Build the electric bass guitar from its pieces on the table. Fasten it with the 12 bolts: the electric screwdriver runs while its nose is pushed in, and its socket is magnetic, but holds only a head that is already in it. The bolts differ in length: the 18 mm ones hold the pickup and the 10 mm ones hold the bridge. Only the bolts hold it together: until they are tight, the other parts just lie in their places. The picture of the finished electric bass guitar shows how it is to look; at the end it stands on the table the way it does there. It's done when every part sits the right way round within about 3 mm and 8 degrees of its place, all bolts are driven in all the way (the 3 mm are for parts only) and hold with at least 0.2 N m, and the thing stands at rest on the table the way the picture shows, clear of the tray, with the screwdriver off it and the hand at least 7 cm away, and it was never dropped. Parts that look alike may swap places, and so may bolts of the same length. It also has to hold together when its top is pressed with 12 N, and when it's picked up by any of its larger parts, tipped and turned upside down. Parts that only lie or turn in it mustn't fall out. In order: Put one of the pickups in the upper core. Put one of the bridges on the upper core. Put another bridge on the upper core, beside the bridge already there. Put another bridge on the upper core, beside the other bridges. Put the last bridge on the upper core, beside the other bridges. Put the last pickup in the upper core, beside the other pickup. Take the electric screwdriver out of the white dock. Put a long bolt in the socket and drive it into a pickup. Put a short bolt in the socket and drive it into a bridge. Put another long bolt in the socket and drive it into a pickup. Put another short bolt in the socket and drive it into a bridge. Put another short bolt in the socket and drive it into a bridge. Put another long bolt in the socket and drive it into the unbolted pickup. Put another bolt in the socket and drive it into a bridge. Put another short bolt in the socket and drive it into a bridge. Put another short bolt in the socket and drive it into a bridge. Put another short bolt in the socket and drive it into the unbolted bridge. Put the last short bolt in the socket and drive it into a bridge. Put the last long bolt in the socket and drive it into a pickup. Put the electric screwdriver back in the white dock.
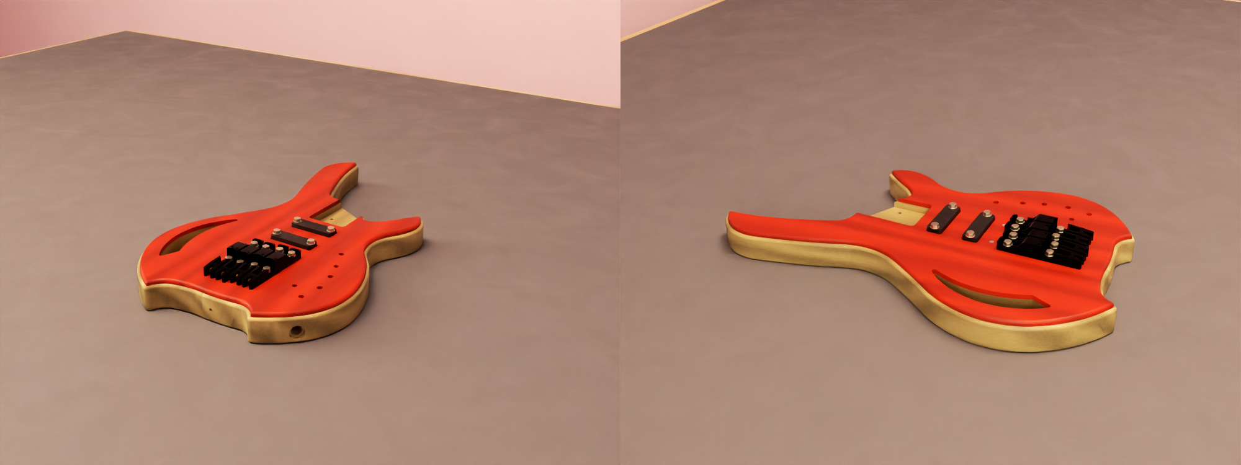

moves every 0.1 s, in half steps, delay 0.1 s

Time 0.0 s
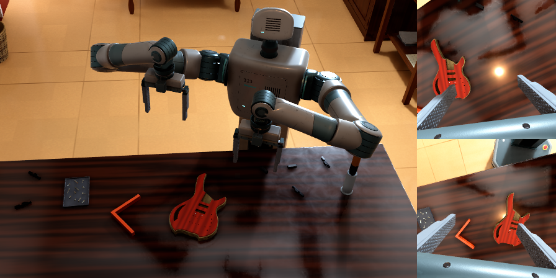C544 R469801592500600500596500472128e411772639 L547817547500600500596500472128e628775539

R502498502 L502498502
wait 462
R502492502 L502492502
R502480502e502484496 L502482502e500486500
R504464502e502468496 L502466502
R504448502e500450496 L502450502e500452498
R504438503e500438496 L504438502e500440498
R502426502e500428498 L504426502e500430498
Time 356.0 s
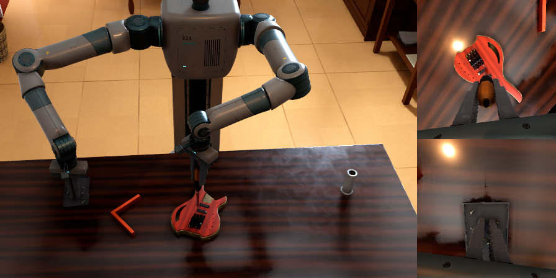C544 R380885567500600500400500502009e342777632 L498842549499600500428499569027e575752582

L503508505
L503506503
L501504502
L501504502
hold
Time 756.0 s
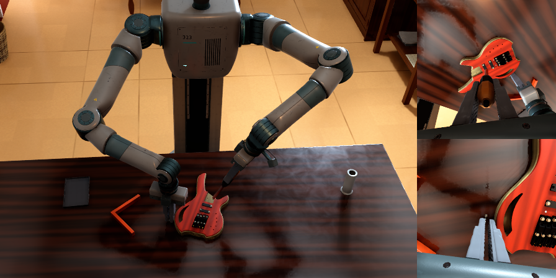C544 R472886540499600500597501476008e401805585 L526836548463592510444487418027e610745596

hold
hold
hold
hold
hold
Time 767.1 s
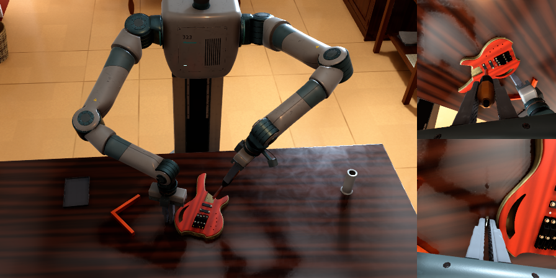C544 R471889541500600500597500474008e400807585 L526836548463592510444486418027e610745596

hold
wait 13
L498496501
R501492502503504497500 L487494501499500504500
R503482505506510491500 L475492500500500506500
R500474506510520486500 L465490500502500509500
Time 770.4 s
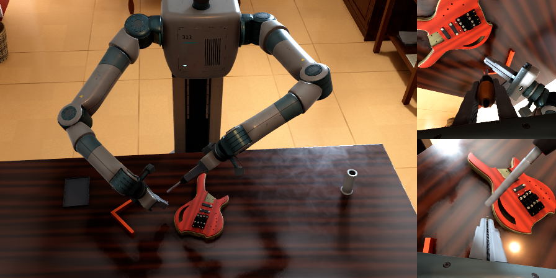C544 R467873548548581534553505415002e386810595 L489831545442580515449479417027e593756586

R485478517537528491500 L493506504
R488476516537526491500 L495508503500500502500
R488476516537524491500 L495506503
R486476513537524491500 L497504503
R486480513535520492500 L497500503
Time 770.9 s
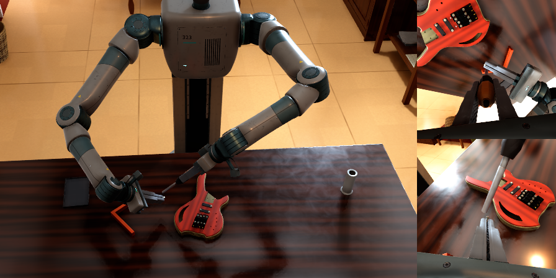C544 R464868551561566544537525411002e384812597 L486833546441579515449478417027e592758585

R488484514530516495500
R493488511521510497500 L499498504
L500498502
hold
L501498502
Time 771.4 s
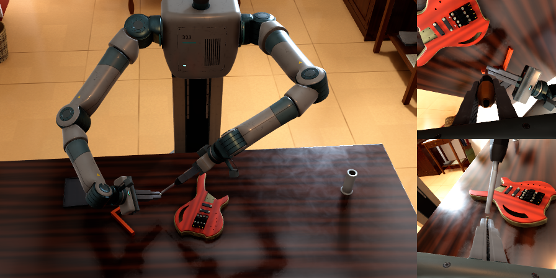C544 R462866552567556548529540413002e384813598 L486834546441579515449478417027e592758585

hold
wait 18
L500498502
L497502503
L495506503
L497506503
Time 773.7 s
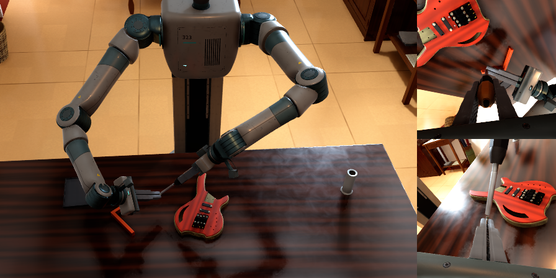C544 R462866552567556548530540413002e384813598 L485834546441579515449478417027e591758585

L499504504
L499502504
hold
hold
hold
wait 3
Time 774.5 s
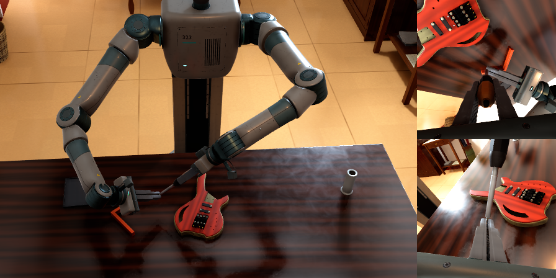C544 R462866552567556549530540413002e384813598 L484835546441579515449478417027e591759585

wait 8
L501498504496506501500
L501498504489516503500
L501498504478532507500
L501498502467546510500
L501498502458558512500e500528498
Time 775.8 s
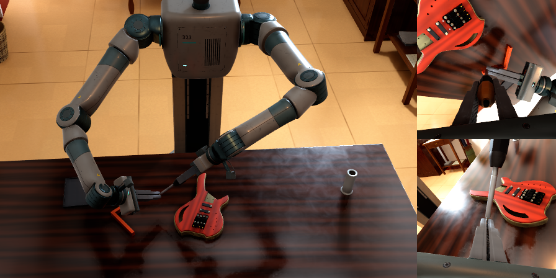C544 R462866553567556549530540413002e384813598 L484835546441579515439468428027e591761585

L501498502453562513500
L501498504453564513500
L501498504453564513500
L501496504453566513500
L501496502452566513500
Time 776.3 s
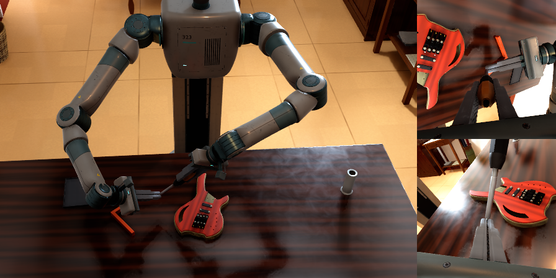C544 R462866553567556549530540413001e384813598 L484835546441579515420445477027e592766585

L501496502452566513500
L501496502453564513500
L501496504464552512500
L501496504482524506500
L499496504500502502500
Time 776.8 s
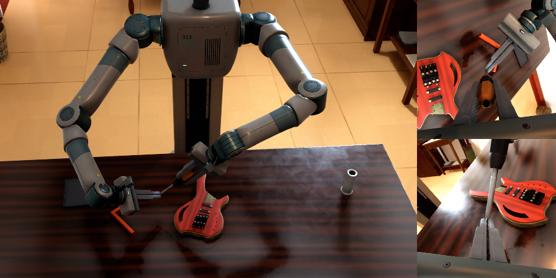C544 R462866552567556549530540413002e384813598 L484835546441579515425439526027e593771585

L499496504508490500500
L499498504508490500500
hold
hold
R503496503
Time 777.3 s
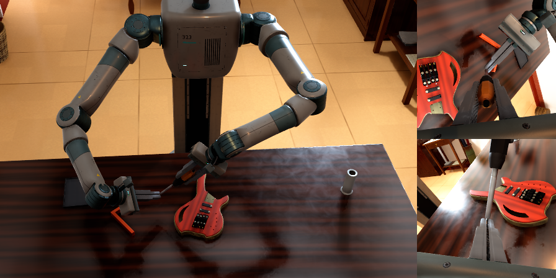C544 R462866553567556549530540413002e384813598 L484835546441579515423439520027e593770585

hold
hold
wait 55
R503498503500500500514
R503498503500500500508
hold
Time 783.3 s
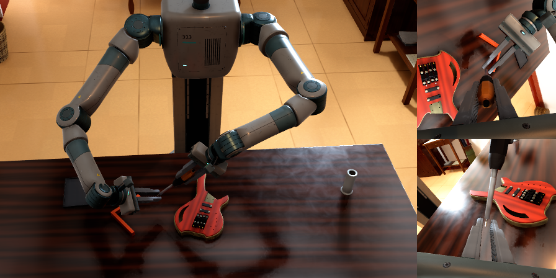C544 R462866553567556549530540413010e384813598 L484836546441579516423439520027e593771585

hold
hold
hold
R496496499 L508492502500500500500
R482490491 L517480498499500496500
R465484483 L529470499497500489500
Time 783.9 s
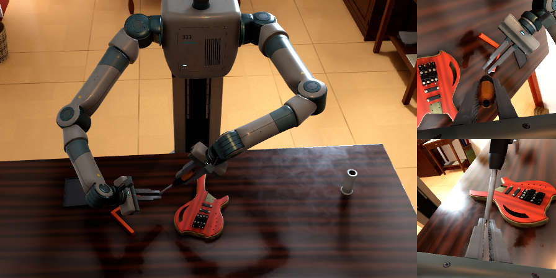C544 R462866552567556549530540413009e384813597 L484835546441579516423439520027e593770585

R445476474 L540470506493500478500
R433472471 L546478515490500467500
R435474469 L549490527489500460500
R448478477 L550498533488500456500
R470486486 L549504537488500456500
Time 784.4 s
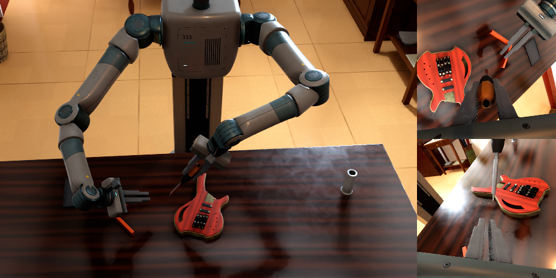C544 R450862546567556548530540413009e384808595 L492832548458590511413456522027e592755586

L549508537488500456500e457426500
L545514536488500456500
L542520531488500458500
L532526522489500462500
L523526514493500469500
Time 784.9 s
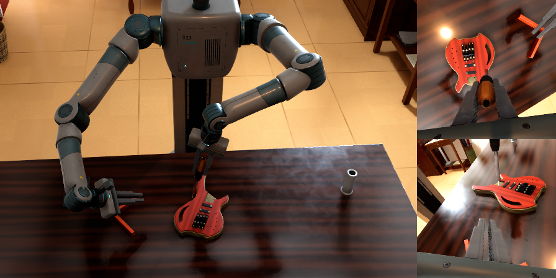C544 R447860545567556549530540413009e384808595 L501835555488599502404488525027e583742586

L513526507497500481500
L505522503
L501516502
L501510502
hold
